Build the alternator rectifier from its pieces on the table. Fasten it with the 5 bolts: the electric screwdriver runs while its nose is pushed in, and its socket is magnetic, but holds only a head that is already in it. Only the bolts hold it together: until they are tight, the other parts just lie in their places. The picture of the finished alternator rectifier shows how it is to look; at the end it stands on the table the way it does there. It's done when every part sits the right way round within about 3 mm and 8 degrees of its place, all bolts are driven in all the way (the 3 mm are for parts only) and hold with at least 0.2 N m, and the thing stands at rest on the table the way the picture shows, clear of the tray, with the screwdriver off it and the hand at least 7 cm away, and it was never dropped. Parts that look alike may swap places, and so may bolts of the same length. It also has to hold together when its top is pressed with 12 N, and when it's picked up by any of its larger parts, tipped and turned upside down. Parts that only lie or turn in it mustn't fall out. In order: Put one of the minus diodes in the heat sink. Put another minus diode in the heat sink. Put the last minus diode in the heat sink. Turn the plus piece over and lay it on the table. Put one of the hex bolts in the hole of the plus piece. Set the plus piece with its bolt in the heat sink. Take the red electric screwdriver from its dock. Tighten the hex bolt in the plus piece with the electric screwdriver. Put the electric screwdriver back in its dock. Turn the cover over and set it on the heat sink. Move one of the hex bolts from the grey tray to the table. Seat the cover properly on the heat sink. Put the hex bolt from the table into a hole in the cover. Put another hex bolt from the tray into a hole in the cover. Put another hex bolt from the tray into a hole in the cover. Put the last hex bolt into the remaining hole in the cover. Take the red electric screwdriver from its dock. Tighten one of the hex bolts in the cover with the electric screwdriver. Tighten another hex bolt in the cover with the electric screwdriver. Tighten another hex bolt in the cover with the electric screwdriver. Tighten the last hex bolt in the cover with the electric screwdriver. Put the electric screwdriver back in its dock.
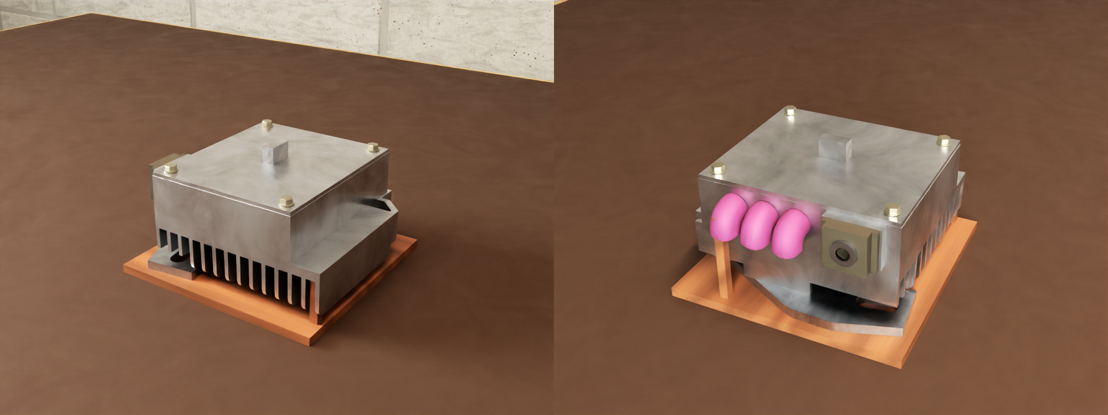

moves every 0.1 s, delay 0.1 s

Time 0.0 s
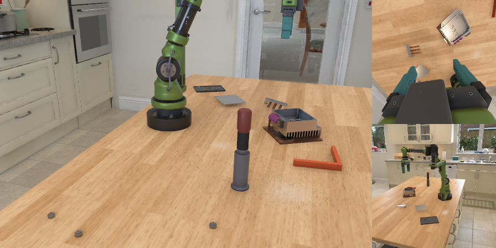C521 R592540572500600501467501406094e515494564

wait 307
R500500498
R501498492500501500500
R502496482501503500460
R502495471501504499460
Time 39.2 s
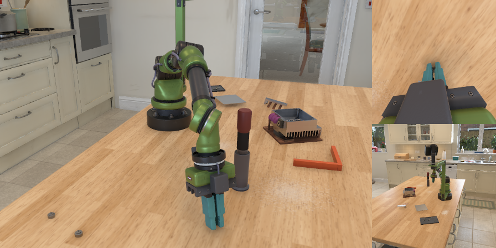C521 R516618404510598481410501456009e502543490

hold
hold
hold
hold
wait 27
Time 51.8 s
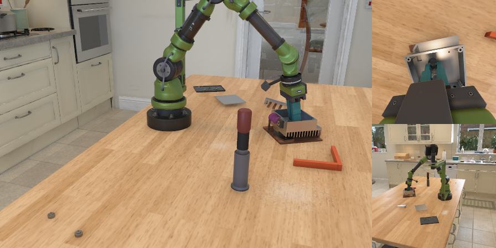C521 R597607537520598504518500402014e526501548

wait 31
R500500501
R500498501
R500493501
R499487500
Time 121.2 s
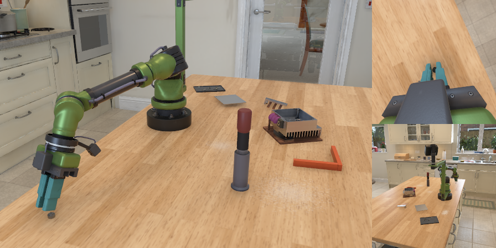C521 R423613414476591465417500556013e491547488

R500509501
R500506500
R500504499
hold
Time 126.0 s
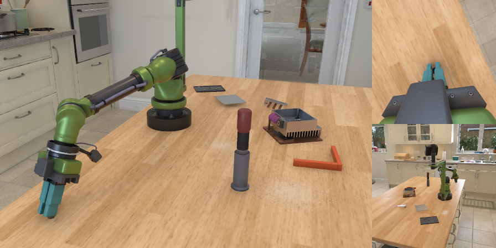C521 R423617414476591465418500557009e491548487

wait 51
R500498500
R499495500
R502489502500500499500
R506482505500501498500
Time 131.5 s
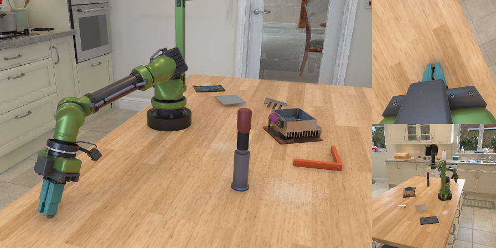C521 R423616414476591465418500557009e491548487

R516477510501502496500
R526475516503503494500
R534478523505504492500e523478512
R539482528506504491500
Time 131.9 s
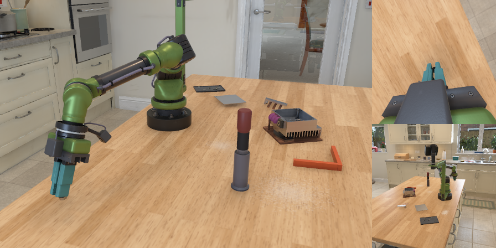C521 R431606419482593468420505559009e496540490

R542487530507505490500
R543490531508506491500
R543492532508506492500e527485518
R543493532508505493500
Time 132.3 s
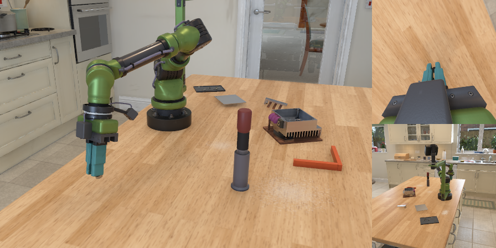C521 R450600432492597477425509566009e507530497

R542494532509505494500
R542495532509506495500
R542495532509506496500e526492523
R542495532509505497500
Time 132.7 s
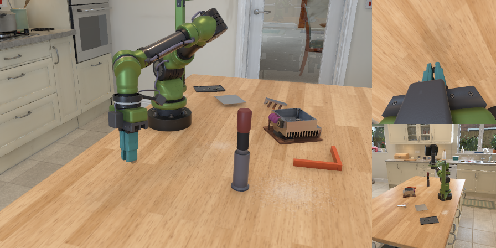C521 R468598446499599489432507573009e519524506

R542495532509505499500
R543496532509505500500
R543496533509505501500e527499529
R542496533508505501500
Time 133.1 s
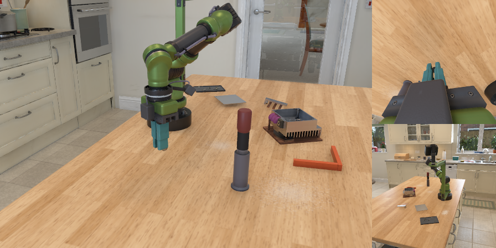C521 R487596459501600502437499578009e530521518

R541497532507505502500
R541497531507505504500
R541497531507505505500
R540497531506505505500e521508535
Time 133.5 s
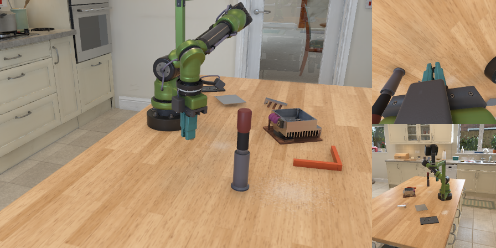C521 R505595473497599512443489582009e541521532

R540498531504505505500
R540499530504505506500
R540499529503504507500
R540499528502504507500
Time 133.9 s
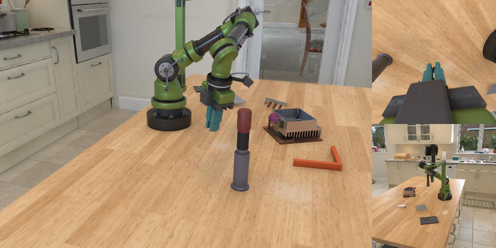C521 R522594486490598519451479584009e549524547

R539499528501504507500
R539499527500504507500e510516532
R539499527499504508500
R539499528498504508500
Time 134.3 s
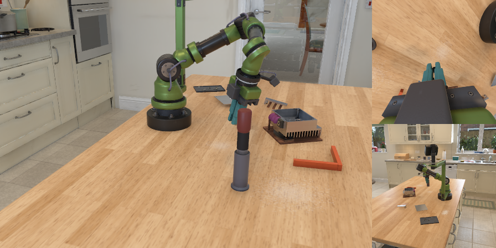C521 R539593498480596520458473587009e554530562

R540499529497504507500
R541499529496504506500
R540499529495503506500
R539500528494503506500
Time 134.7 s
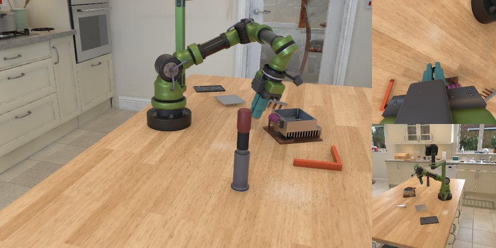C521 R557593510471594516467474591009e556536575

R540500527493504506500
R540501527493504505500e502518515
R540501527492503504500
R540501527491503503500
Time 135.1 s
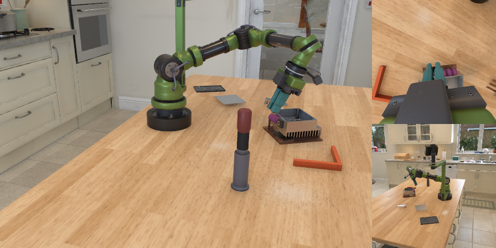C521 R572593521464593509473480594009e556543584

R540502526491504502500
R539503526490504502500
R533506522491503501500
R526510517493502500500e502510500
